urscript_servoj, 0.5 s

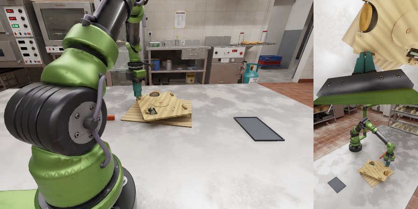R joints 22 45 26 83 -40 68 -137, 497 -47 58, 0 0 -100, -80 -60 0, 6. Camera -174 -122 314, 90 -2 -43, -3 -100 -1
servoj([0.3889, 0.7775, 0.4541, 1.4418, -0.7031, 1.1823, -2.3883])
rq_move(238)

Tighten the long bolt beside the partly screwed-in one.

servoj([0.3087, 0.7642, 0.3336, 1.4259, -0.5960, 1.1672, -1.8394])
rq_move(241)
